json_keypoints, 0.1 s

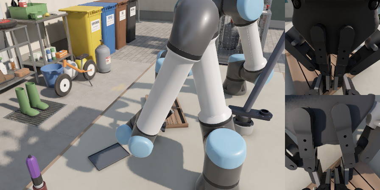R 359 129 812, 2 1 -100, 96 -29 1, 5. L 363 148 808, -18 -92 -34, -98 20 0, 32. Camera 72 1046 1454, 34 -82 -47, -93 -38 -2
{"right": {"points": [356.8, 127.3, 931.9, 347.2, 132.4, 811.8, 370.9, 125.2, 812.1]}, "left": {"points": [385.2, 258.2, 848.5, 337.7, 152.6, 807.6, 388.4, 142.5, 807.6]}}

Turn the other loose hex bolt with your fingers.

{"right": {"points": [354.7, 124.7, 912.0, 346.1, 128.1, 791.9, 365.3, 122.5, 792.0]}, "left": {"points": [385.7, 257.6, 847.7, 353.1, 149.1, 806.9, 373.1, 145.1, 806.8]}}
